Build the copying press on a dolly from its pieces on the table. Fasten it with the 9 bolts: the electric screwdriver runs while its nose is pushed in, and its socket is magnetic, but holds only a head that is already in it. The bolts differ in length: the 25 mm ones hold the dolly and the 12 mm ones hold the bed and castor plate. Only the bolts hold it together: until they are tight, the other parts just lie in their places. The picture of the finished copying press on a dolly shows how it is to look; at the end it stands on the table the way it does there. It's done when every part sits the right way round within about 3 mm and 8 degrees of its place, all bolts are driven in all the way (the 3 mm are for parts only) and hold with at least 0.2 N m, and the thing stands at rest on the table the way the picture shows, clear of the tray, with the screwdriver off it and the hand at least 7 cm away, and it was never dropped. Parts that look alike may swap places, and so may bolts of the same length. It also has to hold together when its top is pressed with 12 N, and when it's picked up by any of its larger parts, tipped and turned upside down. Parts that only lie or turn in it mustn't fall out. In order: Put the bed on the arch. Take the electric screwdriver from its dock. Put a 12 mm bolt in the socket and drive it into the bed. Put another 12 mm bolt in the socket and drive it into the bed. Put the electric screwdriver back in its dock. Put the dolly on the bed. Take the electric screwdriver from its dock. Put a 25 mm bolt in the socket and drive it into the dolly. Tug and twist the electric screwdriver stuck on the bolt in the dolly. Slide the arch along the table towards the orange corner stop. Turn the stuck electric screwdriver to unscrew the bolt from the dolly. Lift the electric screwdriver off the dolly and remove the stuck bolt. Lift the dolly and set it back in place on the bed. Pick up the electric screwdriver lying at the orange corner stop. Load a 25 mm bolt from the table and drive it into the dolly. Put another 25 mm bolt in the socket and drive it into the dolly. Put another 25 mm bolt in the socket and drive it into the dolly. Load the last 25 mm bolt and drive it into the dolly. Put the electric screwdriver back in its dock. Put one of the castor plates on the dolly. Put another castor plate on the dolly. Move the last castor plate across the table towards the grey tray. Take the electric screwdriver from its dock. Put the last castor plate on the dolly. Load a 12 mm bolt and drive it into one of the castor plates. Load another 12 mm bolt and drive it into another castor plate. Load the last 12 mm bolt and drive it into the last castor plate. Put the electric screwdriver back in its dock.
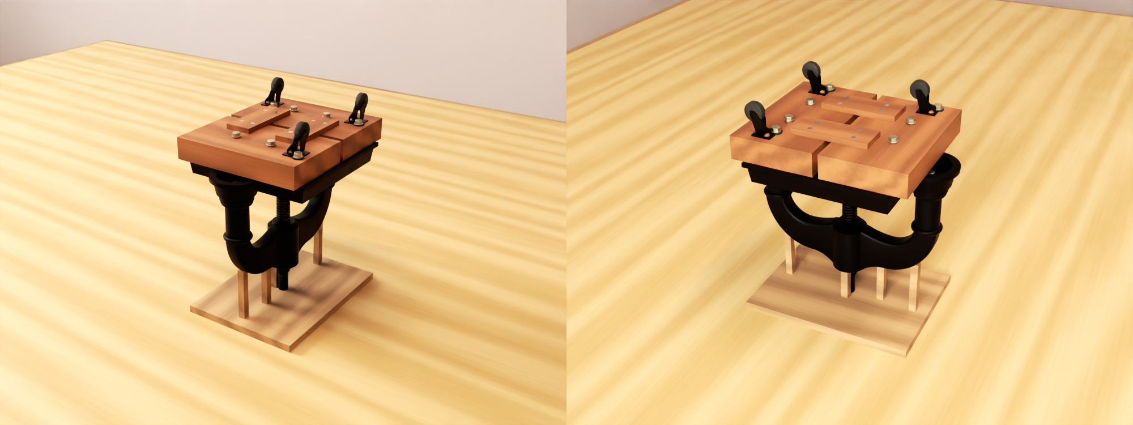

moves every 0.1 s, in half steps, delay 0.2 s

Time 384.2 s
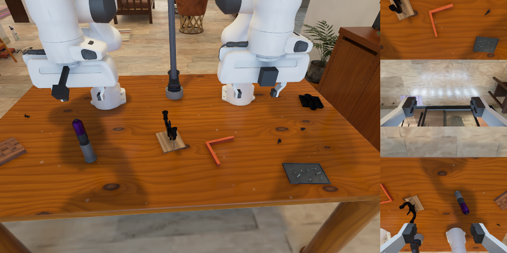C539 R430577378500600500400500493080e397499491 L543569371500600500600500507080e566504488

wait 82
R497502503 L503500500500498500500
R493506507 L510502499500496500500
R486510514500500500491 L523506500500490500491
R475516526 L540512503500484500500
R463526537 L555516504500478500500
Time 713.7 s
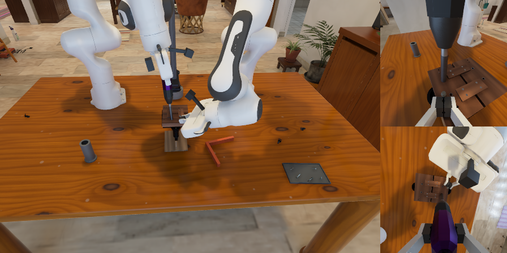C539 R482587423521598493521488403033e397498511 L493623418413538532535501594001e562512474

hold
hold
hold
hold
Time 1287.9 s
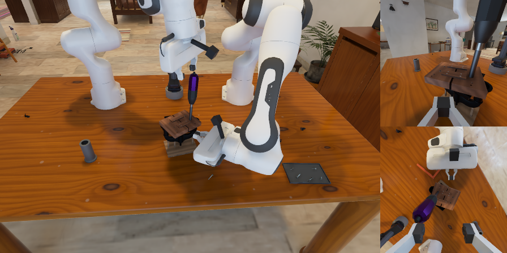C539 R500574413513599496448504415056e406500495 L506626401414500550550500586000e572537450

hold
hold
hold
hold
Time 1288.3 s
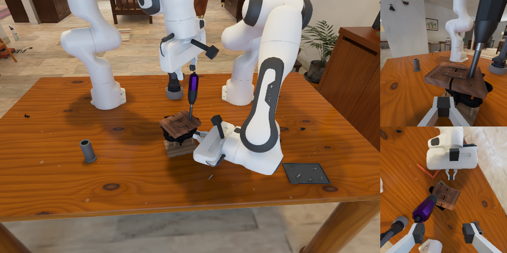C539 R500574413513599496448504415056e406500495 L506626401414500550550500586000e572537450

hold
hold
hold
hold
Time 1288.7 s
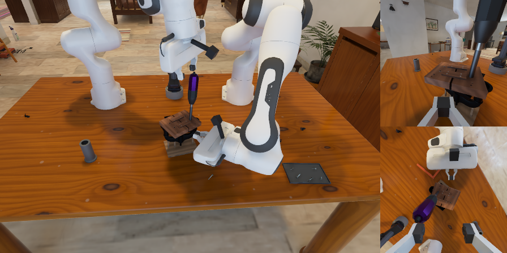C539 R500574413513599496448504415056e406500495 L506626401414500550550500586000e572537450

hold
hold
hold
hold
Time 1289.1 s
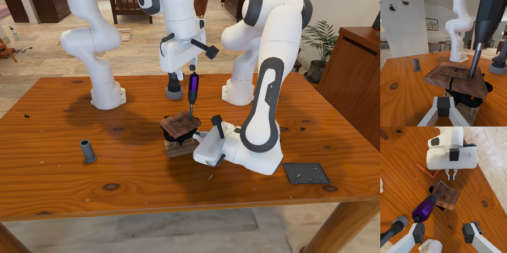C539 R500574413513599496448504415056e406500495 L506626401414500550550500586000e572537450

hold
hold
hold
hold
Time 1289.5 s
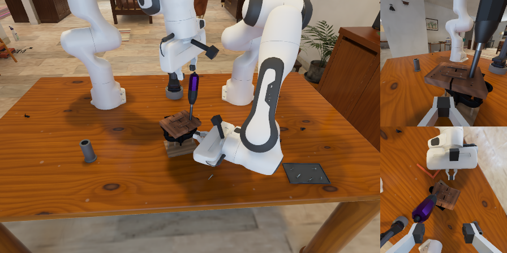C539 R500574413513599496448504415056e406500495 L506626401414500550550500586000e572537450

hold
hold
hold
hold
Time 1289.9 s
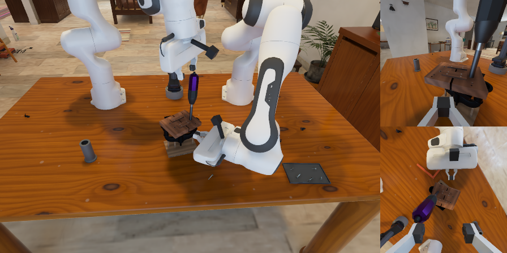C539 R500574413513599496448504415056e406500495 L506626401414500550550500586000e572537450

hold
hold
hold
hold
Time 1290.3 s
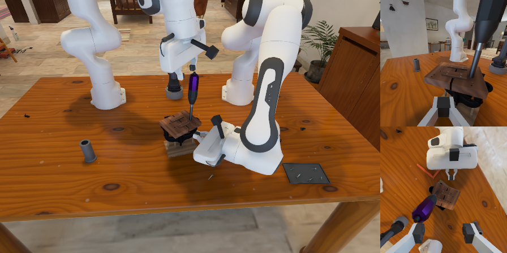C539 R500574413513599496448504415056e406500495 L506626401414500550550500586000e572537450

hold
hold
hold
hold
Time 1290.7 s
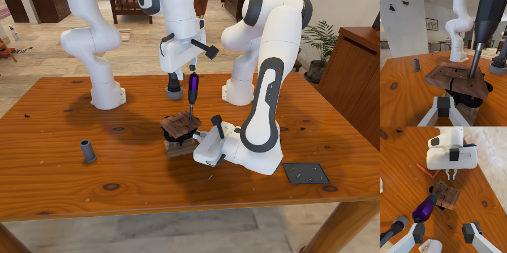C539 R500574413513599496448504415056e406500495 L506626401414500550550500586000e572537450

hold
L499500501500498500500
L497500503500492500500
L493500504500486500500
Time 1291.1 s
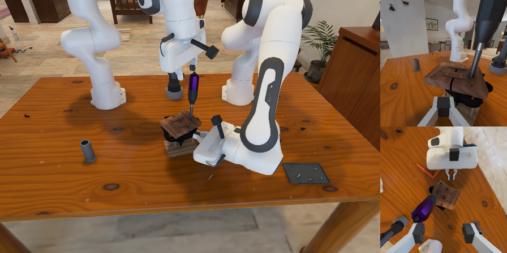C539 R500574413513599496448504415056e406500495 L506627401413500550550500587000e572537450

L489500509500476500500
L486500514500472500500
L486500514501474499500
L487500513501482499500
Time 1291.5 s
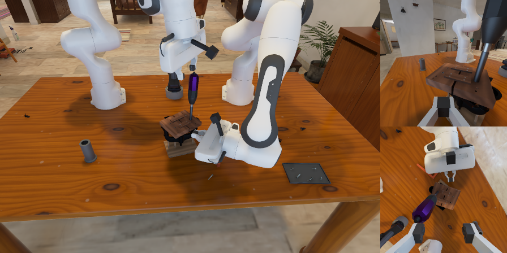C539 R500574413513599496448504415056e406500495 L504627403407500536536500593000e572531453

L489500511
L489500509500502500500
L487500507500510500500
L487500507500514500500
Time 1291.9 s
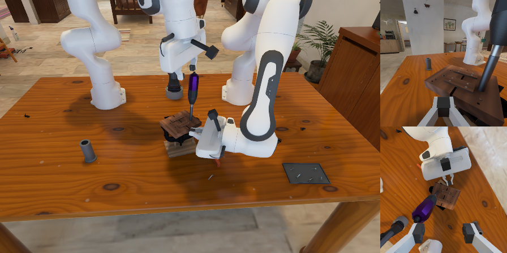C539 R500574413513599496448504415056e406500495 L502627405404500528528500596000e572528455

L486498506500516500500
L484498507500520500500
L484500507500520500500
L486502509500520500500
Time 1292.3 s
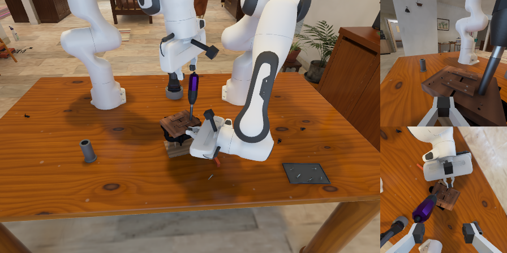C539 R500574413513599496448504415056e406500495 L499626407408500540540500592000e570531454

L486502509500520500500
L486500509500518500500
L490500507500514500500
L496500504500510500500
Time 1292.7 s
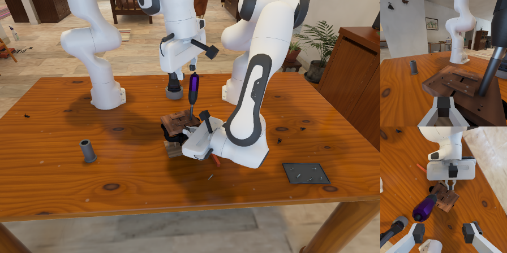C539 R500574413513599496448504415056e406500495 L497626407414500551551500586000e569534452

L506502500
L517502491
L530502484
L538500481500498500540
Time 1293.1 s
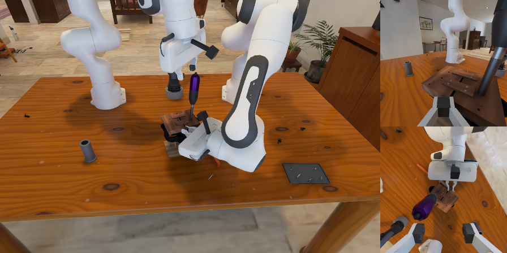C539 R500574413513599496448504415056e406500495 L496626408418500557557500582000e568536450

L535500484500498500540
L535502496500496500540
L538504510500492500540
L540504520500490500536e510480513
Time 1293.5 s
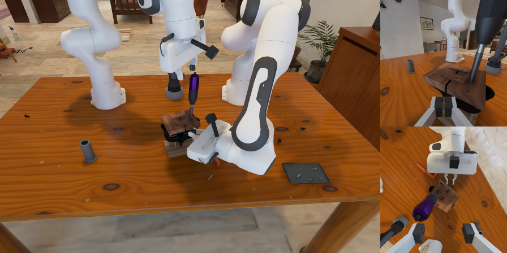C539 R500574413513599496448504415056e406500495 L504627404417501556556500583010e570537450

L538504524500490500500
L533504524500492500500
L524502515500494500500
L513502510493498504500
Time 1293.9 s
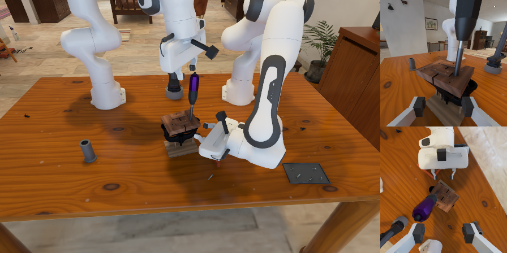C539 R500574413513599496448504415056e406500495 L512627409413500549549500587054e573533452

L504500504479500513500
L501500501462500521500
L500500500442500530500
L501500499431500536500
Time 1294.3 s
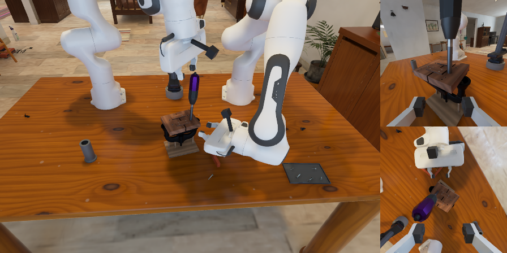C539 R500574413513599496448504415056e406500495 L514628410412500547547513587054e575531453

L500498497428500539500
L500500497428500539500
L500500500428500539500
L501500501428500539500
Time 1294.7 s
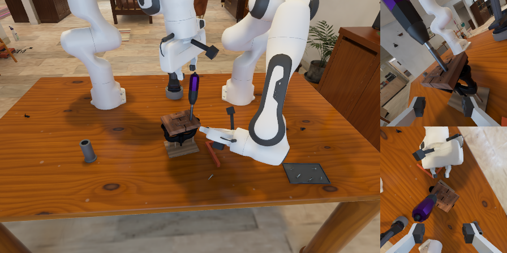C539 R500574413513599496448504415056e406500495 L514628410412500548536566566054e577532453

L500500500428500539500
L500500500435498534500
L500500500449498526500
L499502501468500516500
